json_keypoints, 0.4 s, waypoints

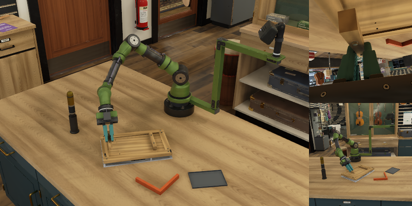R 527 48 89, 39 59 -71, -84 55 0, 15. Camera 1329 1145 1051, -61 -61 -50, -71 70 0
{"arm": {"points": [480.8, -22.8, 173.5, 541.4, 38.9, 88.6, 512.5, 57.9, 88.8]}}

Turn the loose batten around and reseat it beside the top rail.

{"arm": {"points": [476.8, -20.9, 172.2, 531.5, 44.5, 87.1, 514.5, 55.6, 87.2]}}
